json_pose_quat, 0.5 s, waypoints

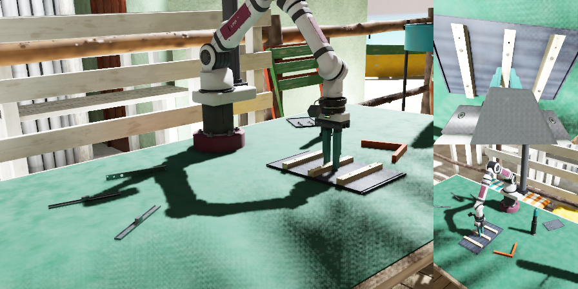R 425 48 23, 0 0 -100, 100 4 0, 17. Camera 1165 -850 396, -78 56 -26, 60 80 -5
{"arm": {"position": [0.425, 0.048, 0.023], "rotation": [0.000, 0.693, 0.721, 0.000], "gripper": 0.017}}

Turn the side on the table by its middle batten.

{"arm": {"position": [0.424, 0.043, 0.028], "rotation": [0.000, 0.644, 0.765, -0.001], "gripper": 0.000}}
